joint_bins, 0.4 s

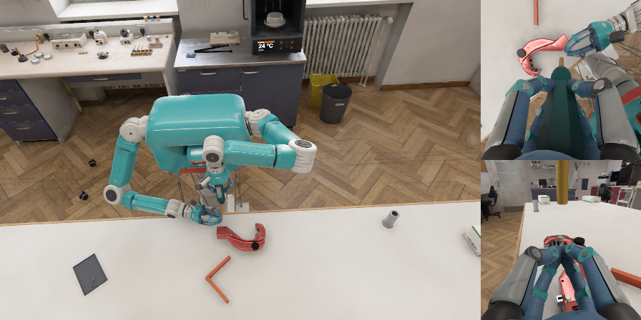R joints 29 30 -65 111 -135 2 -54, 340 81 871, 26 97 0, 68 -18 -71, 0, tips 0 -5 123, 6 0 123, 0 6 123, -6 0 123. L joints 100 47 -60 115 -69 100 6, 347 102 1087, 2 0 -100, 6 -100 0, 23, tips 0 19 122, 18 0 123, 0 -18 122, -18 0 122. Torso joints 410. Base. Camera 956 196 1930, -67 -1 -74, 2 100 -4

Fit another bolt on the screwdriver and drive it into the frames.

129 124 128 124 128 129 128 0 128 128 128 128 128 128 128 128 128 128 128 128 128 128 128 128 128 128 128 17 128 128 128 128 128 128 128 128 128 128 128 128 128 128 128 128
